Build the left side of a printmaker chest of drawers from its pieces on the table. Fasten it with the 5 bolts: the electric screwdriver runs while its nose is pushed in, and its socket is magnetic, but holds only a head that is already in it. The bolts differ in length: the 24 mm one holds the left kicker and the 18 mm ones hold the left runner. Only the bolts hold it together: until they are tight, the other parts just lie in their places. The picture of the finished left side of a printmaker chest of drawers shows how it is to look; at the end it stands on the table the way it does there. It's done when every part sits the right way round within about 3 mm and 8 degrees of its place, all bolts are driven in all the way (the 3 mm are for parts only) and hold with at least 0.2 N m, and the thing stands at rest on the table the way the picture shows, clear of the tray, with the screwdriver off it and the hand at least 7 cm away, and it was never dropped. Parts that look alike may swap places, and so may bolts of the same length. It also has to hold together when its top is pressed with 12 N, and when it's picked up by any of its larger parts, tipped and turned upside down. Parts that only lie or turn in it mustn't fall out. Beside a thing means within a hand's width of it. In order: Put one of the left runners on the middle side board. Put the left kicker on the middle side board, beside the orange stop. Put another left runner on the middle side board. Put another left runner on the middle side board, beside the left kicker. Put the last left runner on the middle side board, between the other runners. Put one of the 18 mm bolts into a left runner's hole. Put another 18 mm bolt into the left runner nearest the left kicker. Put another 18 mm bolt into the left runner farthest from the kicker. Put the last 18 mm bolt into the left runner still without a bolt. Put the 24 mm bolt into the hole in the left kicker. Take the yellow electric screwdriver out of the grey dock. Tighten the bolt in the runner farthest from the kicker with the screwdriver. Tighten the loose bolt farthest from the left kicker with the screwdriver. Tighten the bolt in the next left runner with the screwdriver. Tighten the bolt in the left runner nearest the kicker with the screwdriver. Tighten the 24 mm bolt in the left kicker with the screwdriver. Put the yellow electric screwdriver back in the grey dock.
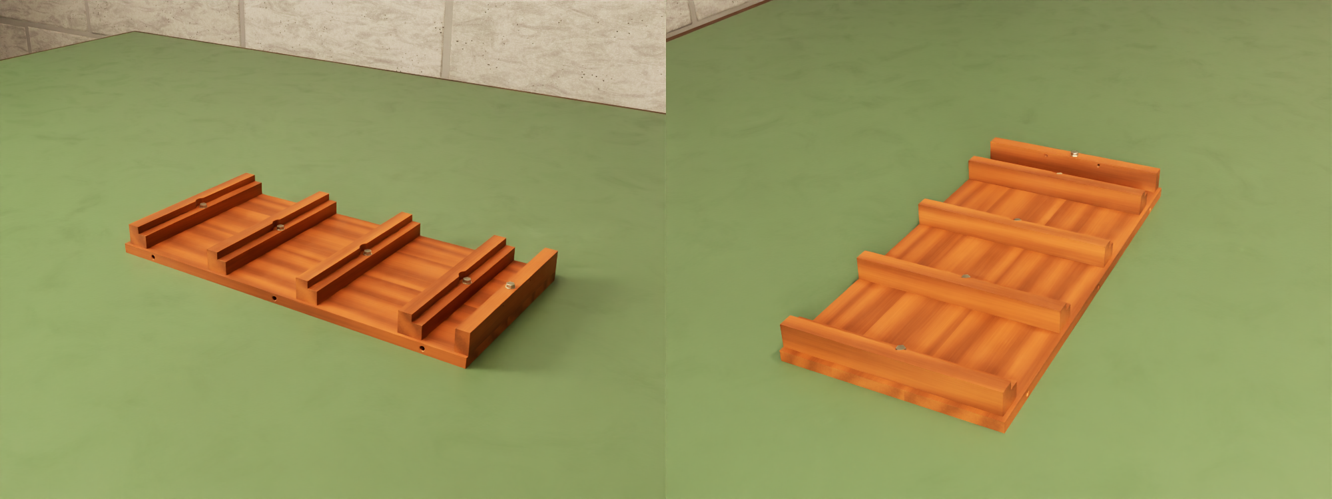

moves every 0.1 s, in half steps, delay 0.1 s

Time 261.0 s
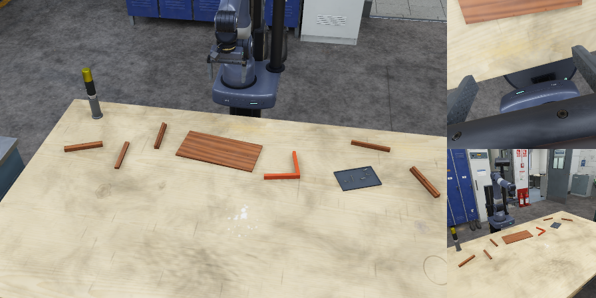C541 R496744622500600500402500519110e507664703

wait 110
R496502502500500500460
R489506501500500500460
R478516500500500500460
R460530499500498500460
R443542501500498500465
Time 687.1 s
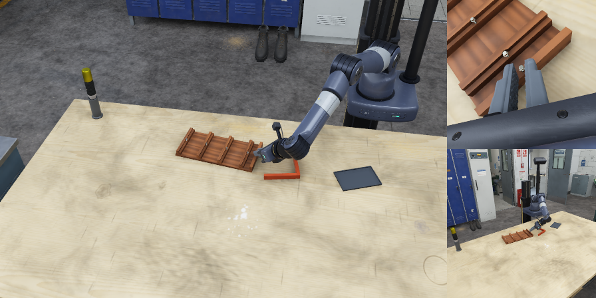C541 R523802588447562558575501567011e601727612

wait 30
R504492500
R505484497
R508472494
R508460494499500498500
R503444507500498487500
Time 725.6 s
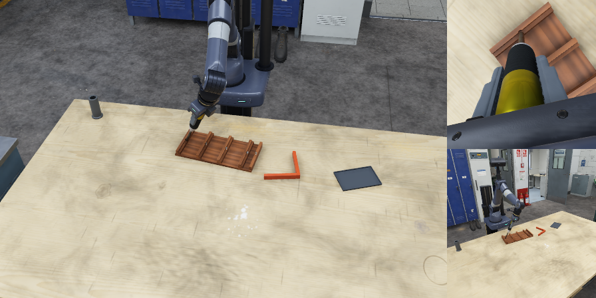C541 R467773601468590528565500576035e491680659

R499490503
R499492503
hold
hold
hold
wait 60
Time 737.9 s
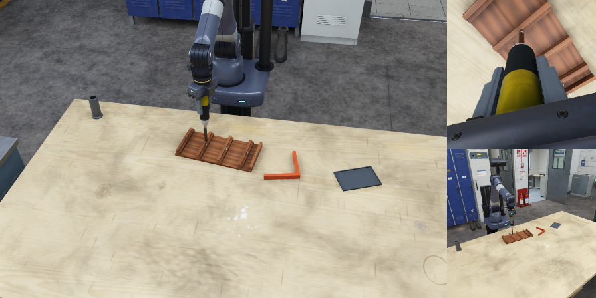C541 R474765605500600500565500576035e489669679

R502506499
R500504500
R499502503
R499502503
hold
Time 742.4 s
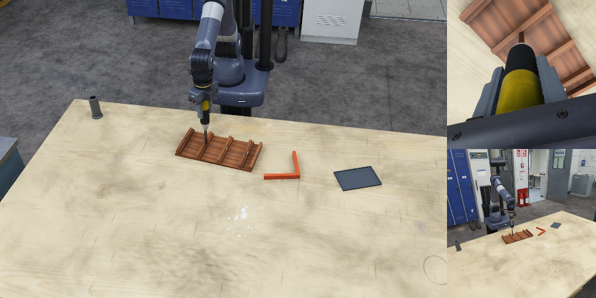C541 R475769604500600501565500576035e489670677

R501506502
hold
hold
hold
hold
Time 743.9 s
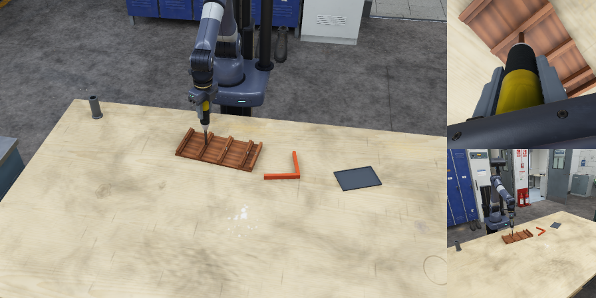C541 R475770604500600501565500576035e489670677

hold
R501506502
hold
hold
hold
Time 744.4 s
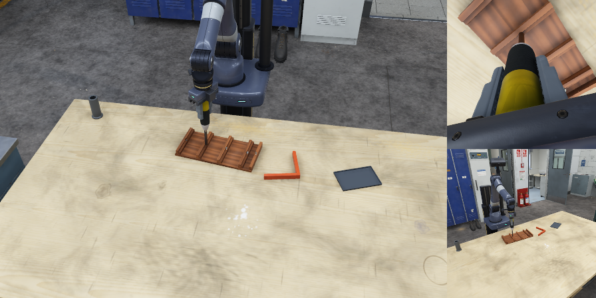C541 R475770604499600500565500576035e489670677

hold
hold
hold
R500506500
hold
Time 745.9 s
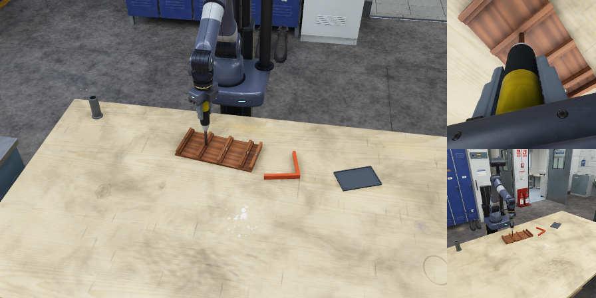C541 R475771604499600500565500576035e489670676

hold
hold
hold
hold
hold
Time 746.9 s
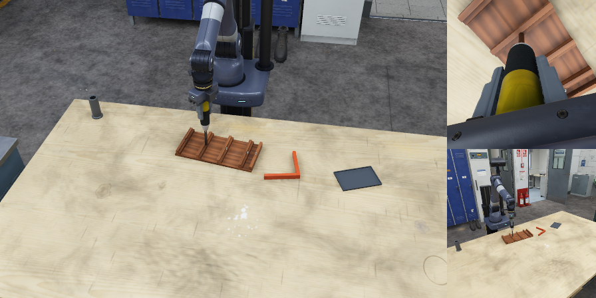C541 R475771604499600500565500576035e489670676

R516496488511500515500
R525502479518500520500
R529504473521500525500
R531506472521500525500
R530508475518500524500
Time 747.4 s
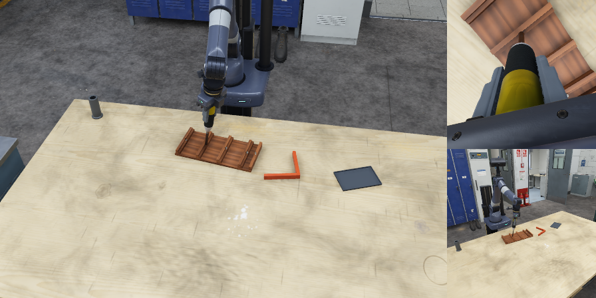C541 R480770600484598514565499576035e493675667

R527508478515500522500
R519506484511500515500
R511504490506500508500
hold
R501496502
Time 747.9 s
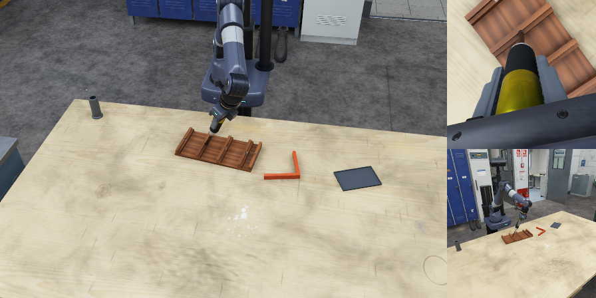C541 R486773594468590528565500576035e499683654

R499490503
R499488503
R498490501
hold
hold
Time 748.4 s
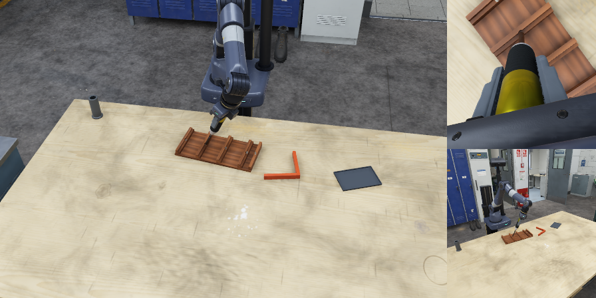C541 R486772594468591527565500576035e499683655

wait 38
R499496503
R499490503
R499482503
R504470505495500494500
R509462509489500485500
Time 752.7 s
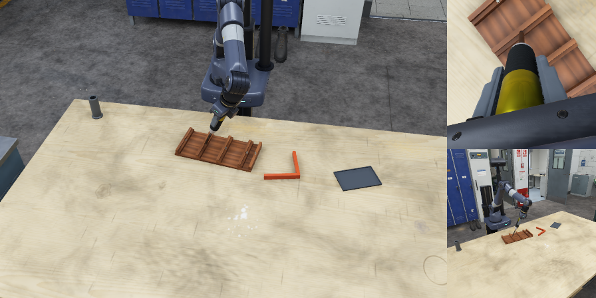C541 R486770594468591527565500576035e499682655

R516460515479500475500
R522464518474500468500
R522468518472500469500
R519474516476500474500
R511482510484500481500
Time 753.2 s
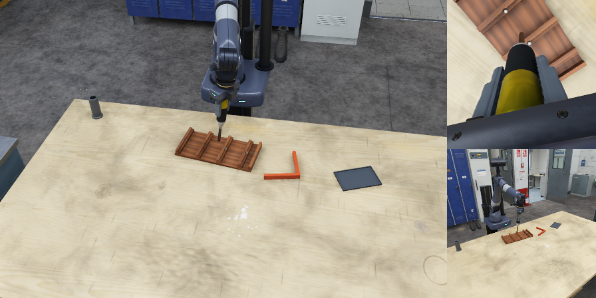C541 R491761598492599506565500576035e496673671

R505490506492500488500
R504494505
hold
hold
R498496501
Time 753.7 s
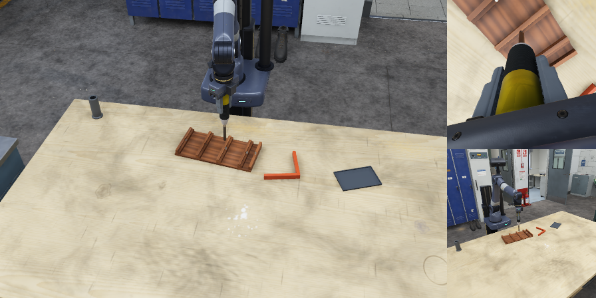C541 R493760599499600501565500576035e495670677

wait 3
R498496501497500499500
hold
R499496503500500500500
hold
hold
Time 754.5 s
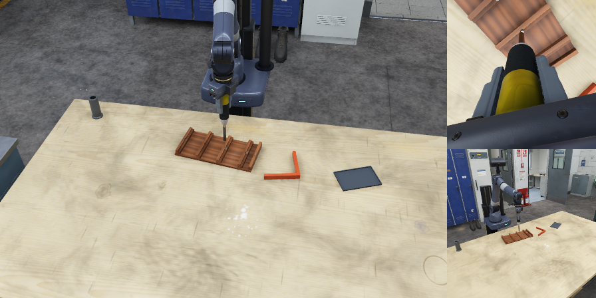C541 R493759599500600500565500576035e495670677

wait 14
R500500500
R500506500
R500508500
R501508502
R503508501
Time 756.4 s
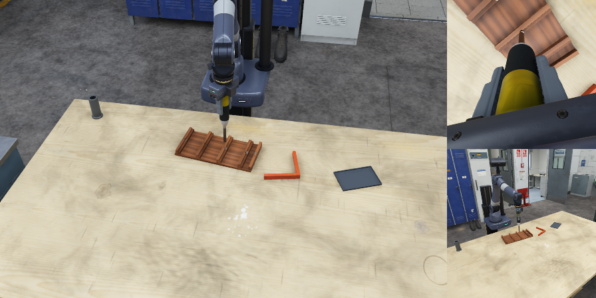C541 R493761598500600500565500576035e495670676

R502508499
R500506500
R500506500
R502508499
R502508499
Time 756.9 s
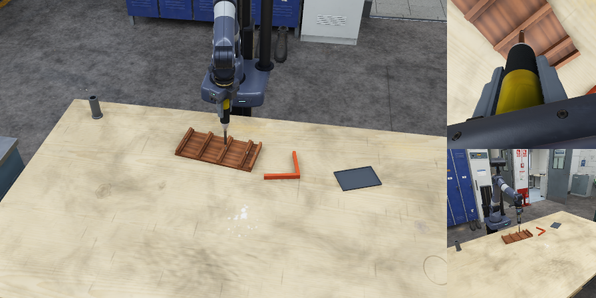C541 R494764598500600500565500576035e495671675

R500508500
R500506500
R501504502
R499502503
R499502503
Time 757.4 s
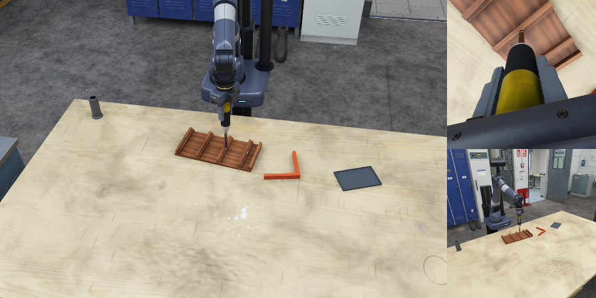C541 R494767597500600500565500576035e495671673

R499502503
hold
hold
R501498502
R501500502
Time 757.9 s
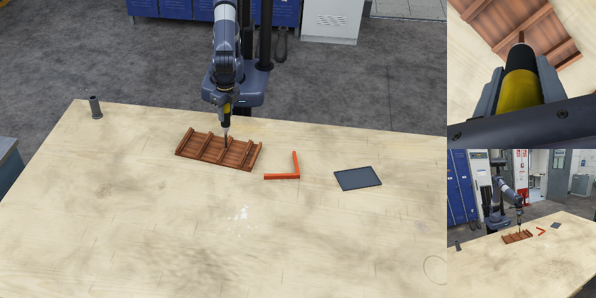C541 R494768598500600500565500576035e495672673

R499500503
R498500501
R498502501
hold
R499504503
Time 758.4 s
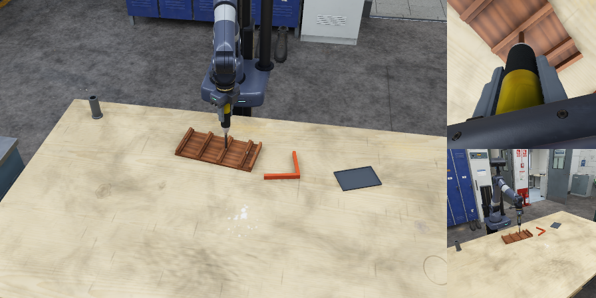C541 R494768598500600501565500576035e495672673

hold
hold
R500502500
R500504500
hold
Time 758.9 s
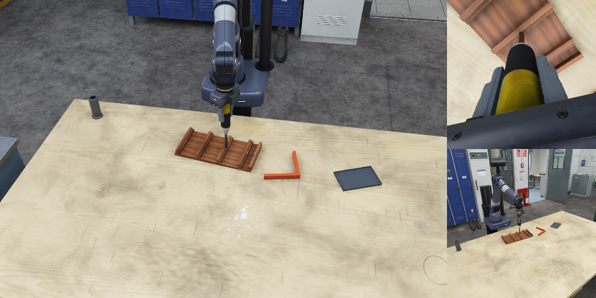C541 R494769598500600501565500576035e495672673

hold
hold
hold
hold
hold
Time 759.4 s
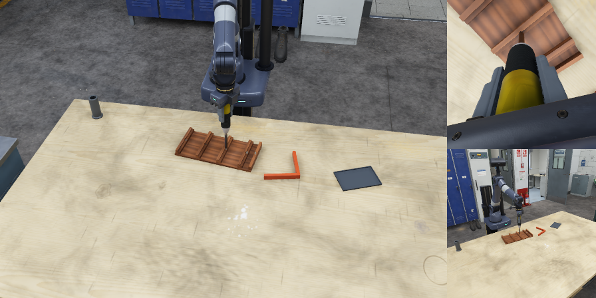C541 R494769598499600501565500576035e495672673

hold
R499504503
hold
hold
hold
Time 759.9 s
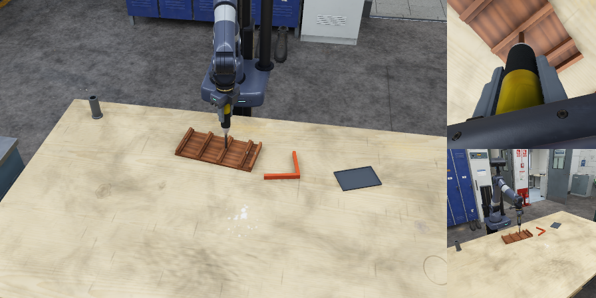C541 R494769598500600500565500576035e495672673

R500504500
hold
hold
R499504503
hold
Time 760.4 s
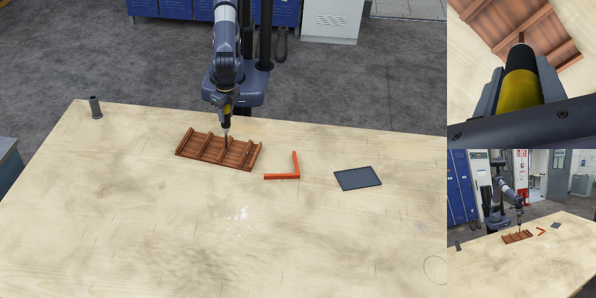C541 R494769598499600501565500576035e495672672

R498504501
hold
hold
hold
R501506502
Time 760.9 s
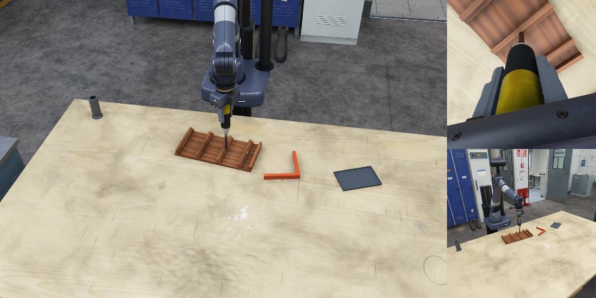C541 R494769598500600501565500576035e495672672

hold
hold
R498504501
hold
hold
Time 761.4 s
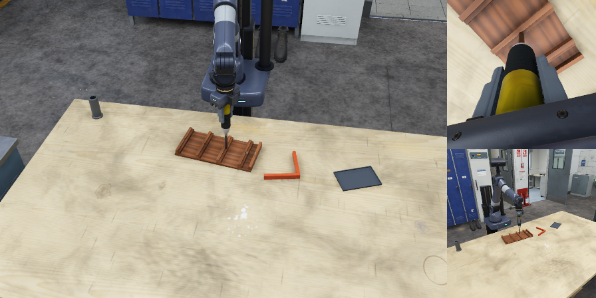C541 R494769598500600501565500576035e495672672

hold
hold
hold
hold
R499506503
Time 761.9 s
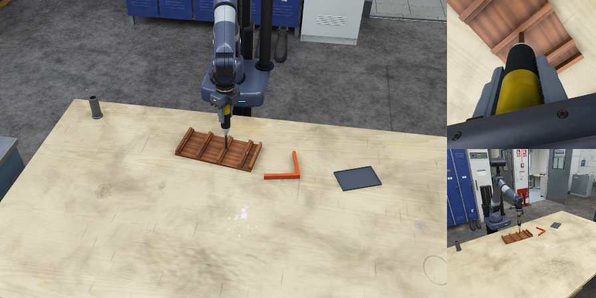C541 R494769598500600501565500576035e495672672

hold
hold
hold
hold
hold
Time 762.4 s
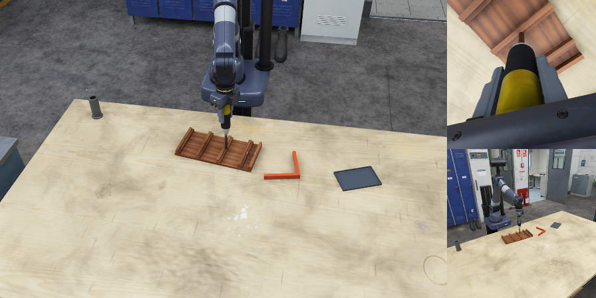C541 R494770598500600500565500576035e495672672

hold
R500506500
hold
hold
hold
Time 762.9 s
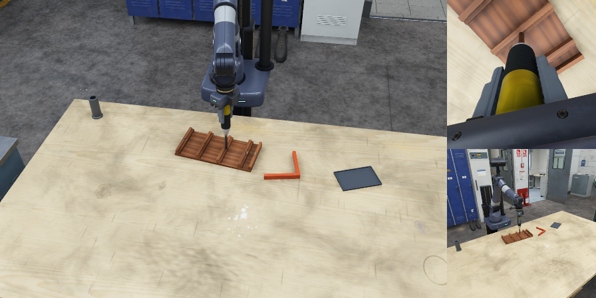C541 R494770598499600501565500576035e495672672

hold
hold
hold
R499506503
hold
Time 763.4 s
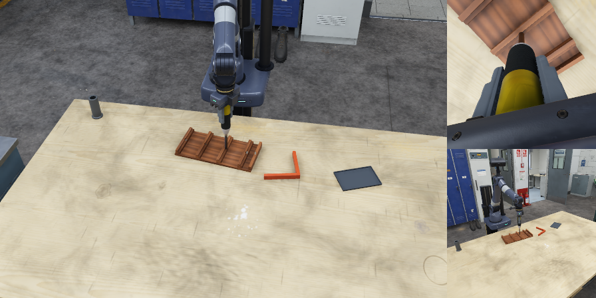C541 R494770598499600501565500576035e495672672

hold
hold
hold
hold
hold
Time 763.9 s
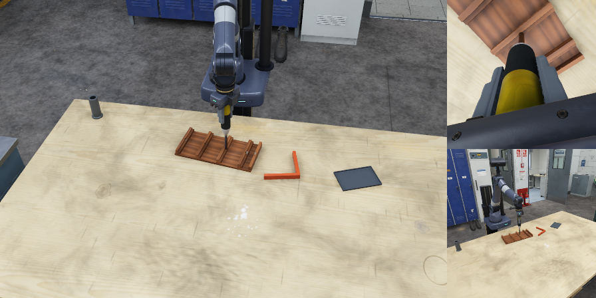C541 R494770598500600500565500576035e495672672

R498506501
hold
hold
hold
hold
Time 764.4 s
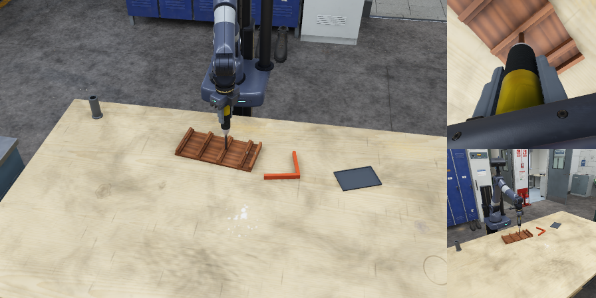C541 R494770598500600501565500576035e495672672

hold
R501506502
hold
hold
hold
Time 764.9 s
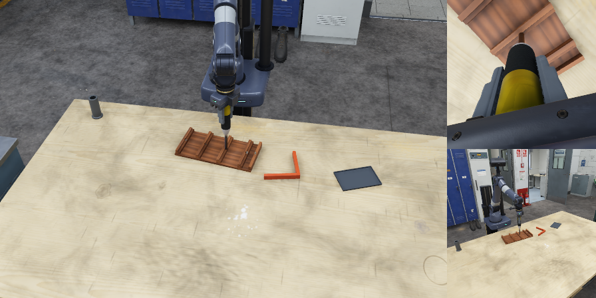C541 R494771598499600501564500577035e495672672

hold
hold
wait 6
R502500499501500502500
R506496495505500506500
R517498485513500514500
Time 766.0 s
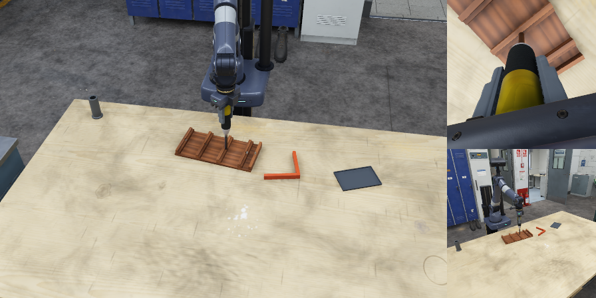C541 R495770597498600501565500576035e495672672

R527502478519500522500
R532504474521500525500
R530506475518500524500
R528508475518500523500
R525508479516500519500
